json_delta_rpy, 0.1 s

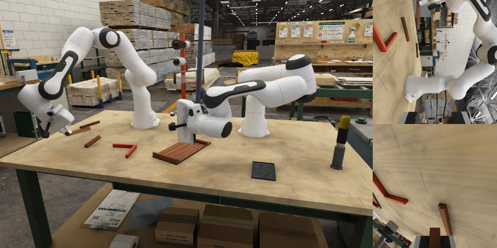R 538 -560 107, -29 50 -81, -15 -86 -48, 10. L 474 -14 191, -34 -94 0, 0 0 100, 36. Camera 1548 340 538, -92 -25 -31, -25 97 -2

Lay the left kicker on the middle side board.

{"right": {"position": {"x": -1.1, "y": 22.3, "z": 4.1}, "rotation": {"roll": 2.9, "pitch": -1.0, "yaw": -0.5}, "grip": 0.00}}
